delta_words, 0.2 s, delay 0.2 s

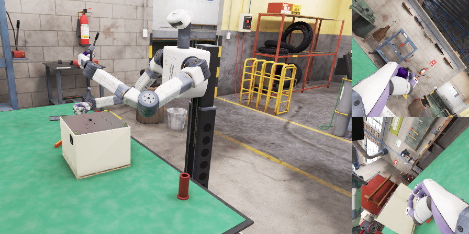R -487 500 1514, 59 -9 -80, -80 -5 -59, 0, tips 17 39 106, 19 52 108, 6 44 69, -10 41 61, -22 40 55. L -442 204 1554, 23 -9 97, 97 11 -22, 0, tips 35 -64 103, 20 -37 69, 6 -36 69, -9 -32 64, -22 -30 62. Base. Camera 655, 2 32 95, 100 -5 0

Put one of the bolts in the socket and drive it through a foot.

R right 30 up 5 near 27 tipnear 4 ccw 5 tipright 6 open 1t500501499i500499500m500500501r500500500l500500500 L right 0 tipaway 0t498498499i502492490m500491488r499489487l500489483 B500500500
